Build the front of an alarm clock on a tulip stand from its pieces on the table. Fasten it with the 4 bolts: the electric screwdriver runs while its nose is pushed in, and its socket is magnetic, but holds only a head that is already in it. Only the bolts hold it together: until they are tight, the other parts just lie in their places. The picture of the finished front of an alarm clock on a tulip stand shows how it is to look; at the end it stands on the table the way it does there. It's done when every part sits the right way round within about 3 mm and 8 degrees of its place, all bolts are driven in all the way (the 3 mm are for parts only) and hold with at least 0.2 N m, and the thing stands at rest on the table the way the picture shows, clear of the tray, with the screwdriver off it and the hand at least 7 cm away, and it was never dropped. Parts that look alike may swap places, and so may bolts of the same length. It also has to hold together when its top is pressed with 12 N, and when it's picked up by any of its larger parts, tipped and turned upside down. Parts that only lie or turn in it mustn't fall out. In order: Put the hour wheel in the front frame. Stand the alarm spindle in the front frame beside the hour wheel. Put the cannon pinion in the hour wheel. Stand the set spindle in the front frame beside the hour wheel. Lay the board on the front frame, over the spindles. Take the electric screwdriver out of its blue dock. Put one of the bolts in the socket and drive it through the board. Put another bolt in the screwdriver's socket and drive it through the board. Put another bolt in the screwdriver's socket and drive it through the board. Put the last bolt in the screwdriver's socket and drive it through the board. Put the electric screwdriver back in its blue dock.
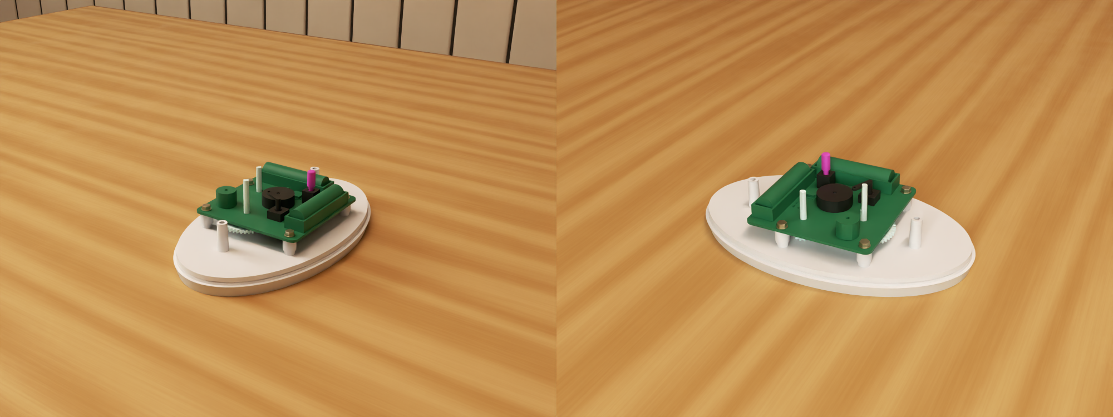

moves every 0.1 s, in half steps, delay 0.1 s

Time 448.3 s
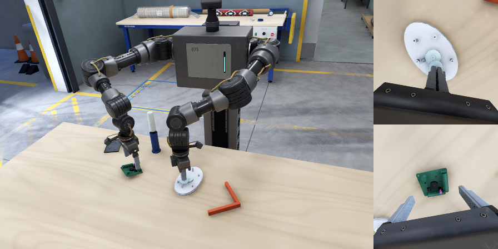C531 R425703507500600500443500582110e391607550 L485706478500600500525500403002e540611484

hold
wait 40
L502502500
hold
L502500500500498500522
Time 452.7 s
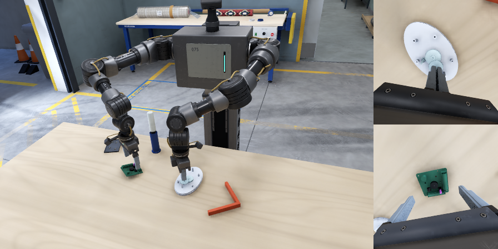C531 R425703507500600500443500582110e391607550 L485707478500600500525500403002e540611484

hold
hold
hold
L500500500
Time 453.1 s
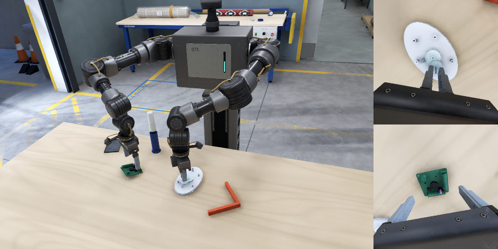C531 R425703507500600500443500582110e391607550 L485707478500600501526500403024e540612484

hold
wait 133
R500502500 L500496500
R500512500500502500500 L500480500
R502524500 L504464500
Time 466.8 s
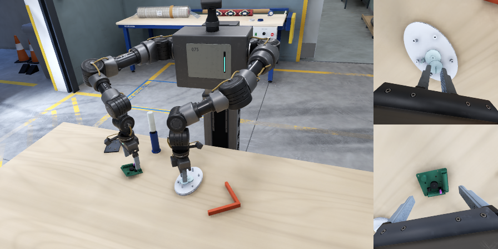C531 R425704507500600500443500582110e391607549 L485706478500600501526500403024e540611484

R502532500500504500500 L512452501
R502534500500504500486 L526450501e530458481
R502534500e506522495 L548454501e546446475
R502530500 L573464503
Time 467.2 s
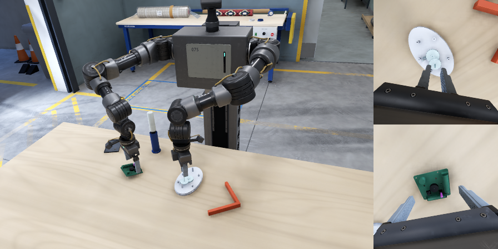C531 R425711507501600501445500584109e392613549 L489697478500600500526500403024e546602480

R502520498 L587468503
R502518502 L597478504e589476469
R500508500 L599476504
R500504500498500500460 L601478506
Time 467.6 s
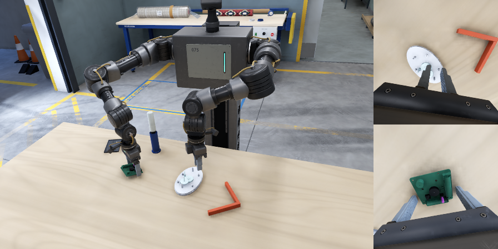C531 R425715507501600501445500584096e393614548 L507690479500600500526500403024e565596473

R500502502500500500460 L601480506
R500500500500500500460 L601478506e597476490
R500500500500500502490 L601478506
R500500500500500500490 L599478506
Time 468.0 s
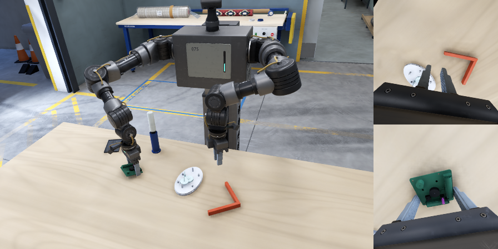C531 R425715507501600500445500584081e393614548 L528686480500600500526500403024e585592471

R500500500500500500490 L599478504
L595480504
L581482504
L564486501
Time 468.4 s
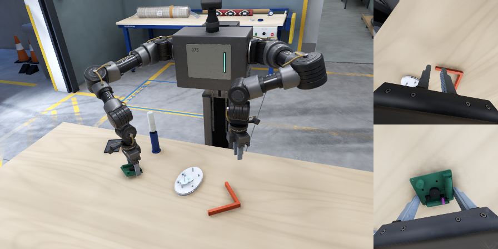C531 R425715507500600500445500584081e393614548 L548682481500600500526500403024e605589473

L542492502
L522496502e519490506
hold
L500498500
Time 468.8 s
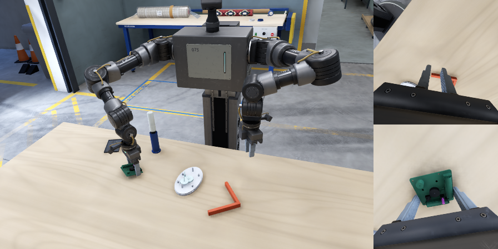C531 R425715507500600500445500584081e393614548 L555680481500600500526500403024e611588474

hold
hold
hold
L500500500
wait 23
R500488500
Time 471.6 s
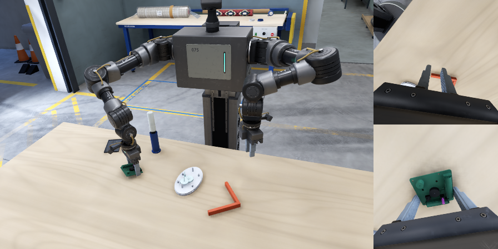C531 R425715507500600500445500584081e393614548 L555680481500600500526500403024e610588474

R502470500
R508456497500504500500
R517450494502508500500
R537456486504516500500
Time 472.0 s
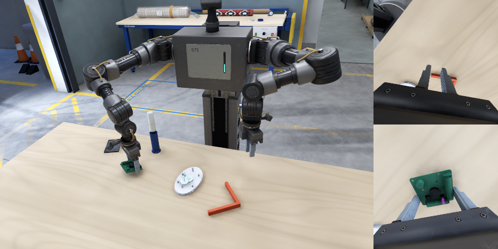C531 R427707507500600500448500585081e393610548 L555680481500600500526500403024e610588474

R558468478504524500500
R577480470506532497500
R589486465506538497500e562494441
R595490464506542497500e574484434
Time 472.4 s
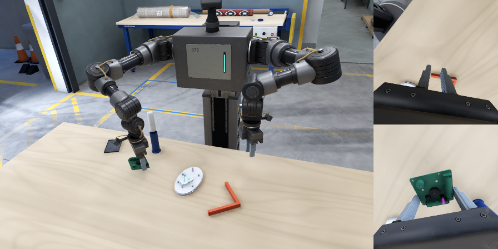C531 R441702501502600504467497594081e402609538 L555680481500600501526500403024e610587474

R599490462506542499500e582474433
R597490464506540499500e584482441
R599488464506542499500
R597488464508542499500e588492453
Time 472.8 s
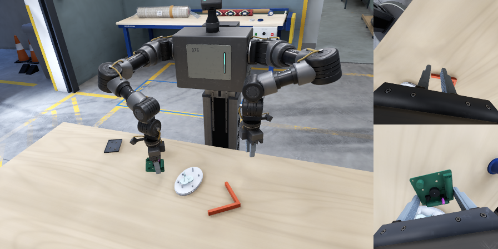C531 R462700493504600507497493600081e419605526 L555680481500600500526500403024e610587474

R597494466508542499500e592494456
R597488462506542501500
R595490464506540501500
R585498469506536501500e590506475
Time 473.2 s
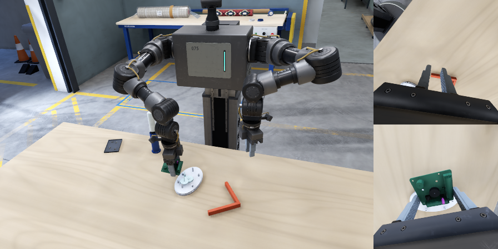C531 R482698485506599511527487596081e438605518 L555680481500600501526500403024e610587474

R572504472506532501500e582500479
R550514481504522500500
R529522489502512500500
R512518495500506500500
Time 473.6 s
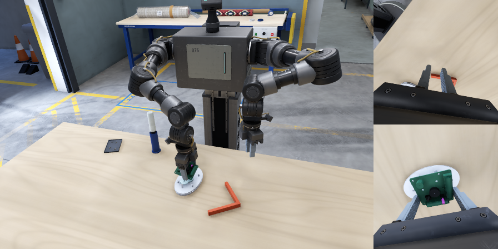C531 R493701481508599514543484589081e452607515 L555680481500600500526500403024e611588474

R504516498
hold
hold
hold
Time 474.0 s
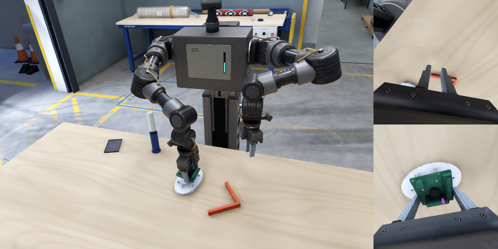C531 R494703481508599513544485589081e453609515 L555680481500600500526500403024e610588474

hold
hold
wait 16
R500502500
R500506500
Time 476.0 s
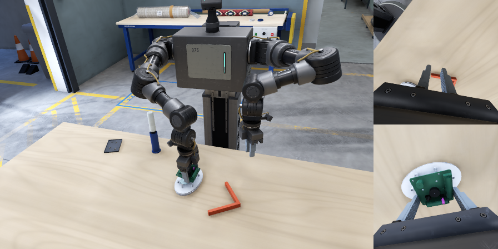C531 R493703481508599513544485589081e453609515 L555680481500600500526500403024e611588474

R500506500
R500504500
R500504502
R498504502
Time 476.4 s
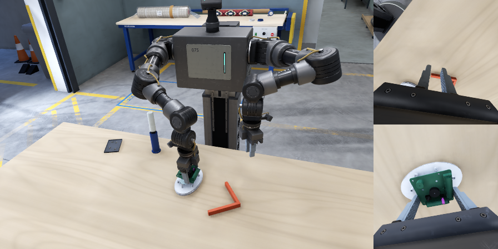C531 R494704481508599513543485589081e453610515 L555680481500600500526500403024e611588474

R496502502
R496500502
R498500504
hold
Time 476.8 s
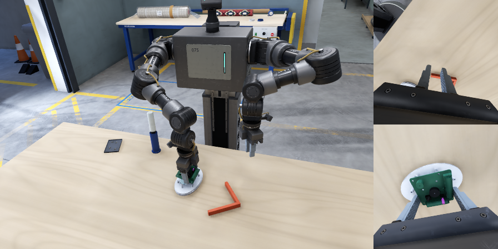C531 R493705481508599513544485589081e452610515 L555680481500600500526500403024e611588474

R500500504
hold
R498500502491498495500
R498500500481498488500
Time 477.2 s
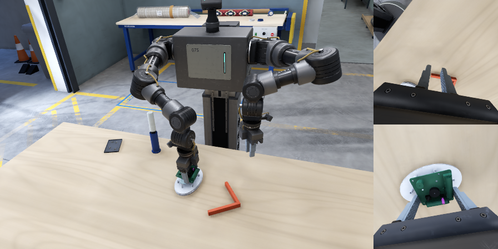C531 R493705482508599513543485589081e452610515 L555680481500600500526500403024e611588474

R500500498472500483500
R502500496468500479500
R502498498474500485500
R502498500487500491500
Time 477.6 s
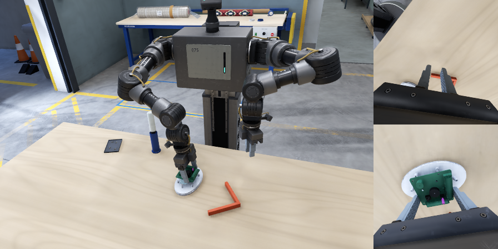C531 R493705481520598492542499591081e434613520 L555680481500600500526500403024e611588474

hold
hold
hold
R498500500
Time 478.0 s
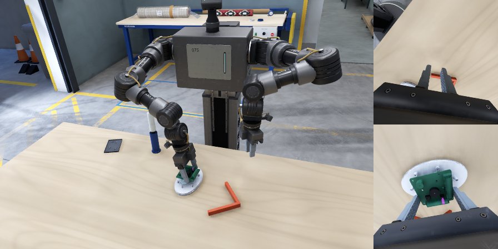C531 R493705481522597490542500591081e432613520 L555680481500600500526500403024e611588474

hold
hold
hold
hold
hold
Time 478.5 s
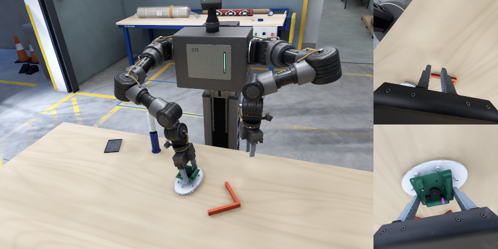C531 R493705481522597490542500591081e432613520 L555680481500600500526500403024e611588474

hold
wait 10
R502500502498502500500
R502502502
R500504502e502496500
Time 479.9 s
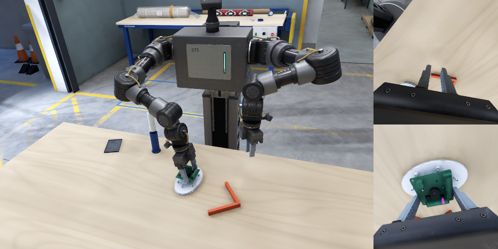C531 R494705481521597490542500591081e432613520 L555680481500600500526500403024e611588474

R500504500
hold
R500502500
hold
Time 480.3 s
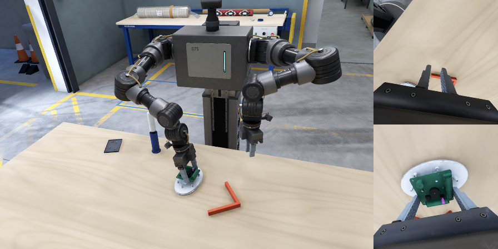C531 R494706481521597489542501591081e433613520 L555680481500600501526500403024e610587474

hold
hold
hold
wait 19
R500504500
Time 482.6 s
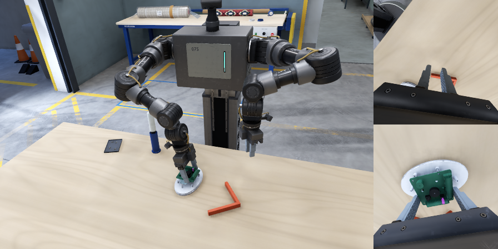C531 R493706481521597489542501591081e433613520 L555680481500600500526500403024e610587474

R498508500
R498510502500498500500
R498510502
R500508500
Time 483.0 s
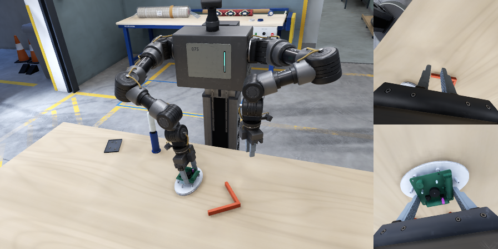C531 R493708481522597490542501591081e433614520 L555680481500600500526500403024e610587474

R500506500
R500504500
R500504500
hold
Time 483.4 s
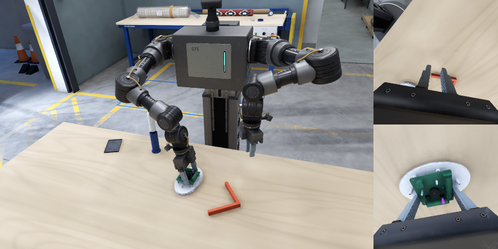C531 R493709481522597489542501591081e433615520 L555680481500600500526500403024e610587474

R500502502
R500502502
R500504500
hold
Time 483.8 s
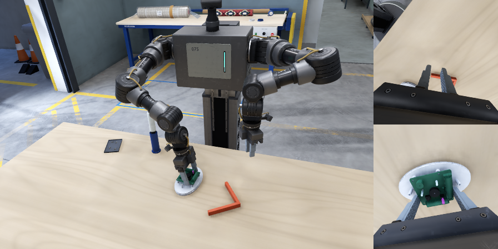C531 R493709481521597489542501591081e433615520 L555680481500600500526500403024e610587474

R498504500
R498504500
R500504502
R500504502
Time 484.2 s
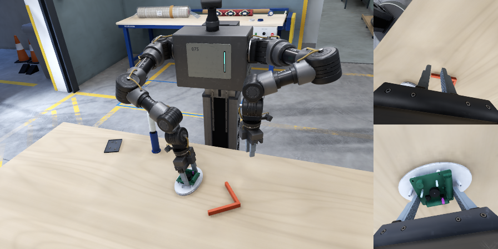C531 R493710481522597489542501591081e433616520 L555680481500600500526500403024e610587474

hold
R500502500
hold
hold
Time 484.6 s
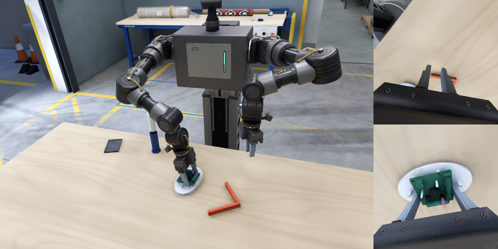C531 R493711481521597489542501591081e434616520 L555680481500600500526500403024e610587474

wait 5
R500502500500500498514
R500502500500500498511
hold
hold
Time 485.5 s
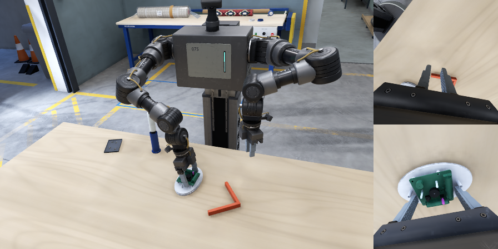C531 R493711481522597489542501591092e433616521 L555680481500600500526500403024e610587474

hold
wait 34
R500490500 L486504503502506502500
R500476502 L463510508505514506500
R494460503 L437516511509522511500
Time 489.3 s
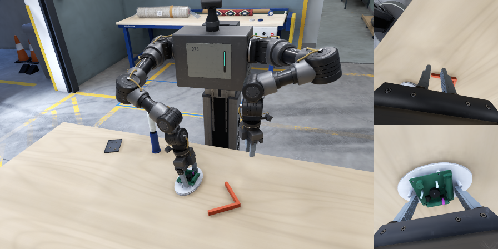C531 R493710481522597489542501591092e433615521 L553681481499600501523502403024e608589473

R487452507502500502500 L417520515514528515500
R476450517 L403522516514532519500
R459456532503500506500 L397524519514536521500
R442462544503500508500e450460519 L395526519514536521500
